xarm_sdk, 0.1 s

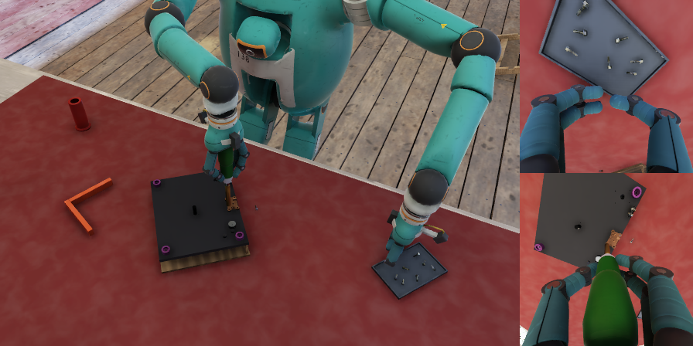R 517 104 186, 0 1 -100, -93 36 0, 18, tips 0 -18 145, 12 20 146, -12 15 146. L 449 496 31, 3 -10 -100, 100 -3 3, 8, tips 0 13 129, 12 -12 131, -12 -12 131. Base. Camera 1147 494 918, -64 -31 -70, -44 90 1
right.set_servo_cartesian([517.5, 104.4, 186.5, 179.9, 0.8, -111.2])
right.set_gripper_position(125)
right.move_thumb(0.0, -18.0, 145.0)
right.move_index(11.5, 20.2, 146.0)
right.move_middle(-11.5, 15.0, 146.3)
left.set_servo_cartesian([449.3, 496.1, 30.7, 178.2, 5.4, 88.4])
left.set_gripper_position(54)
left.move_thumb(0.0, 13.1, 129.5)
left.move_index(11.5, -12.0, 130.8)
left.move_middle(-11.5, -12.2, 131.0)
base.move(0.0, 0.0, 0.0)

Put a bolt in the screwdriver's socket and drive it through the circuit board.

right.set_servo_cartesian([517.3, 104.3, 187.5, 179.9, 0.8, -111.2])
right.set_gripper_position(27)
right.move_thumb(0.0, 4.0, 134.9)
right.move_index(11.5, -1.8, 136.2)
right.move_middle(-11.5, 1.0, 140.3)
left.set_servo_cartesian([450.7, 512.6, 26.9, 179.8, 0.3, 91.0])
left.set_gripper_position(52)
left.move_thumb(0.0, 13.0, 129.6)
left.move_index(11.5, -12.3, 130.9)
left.move_middle(-11.5, -12.4, 131.1)
base.move(0.0, 0.1, 0.0)
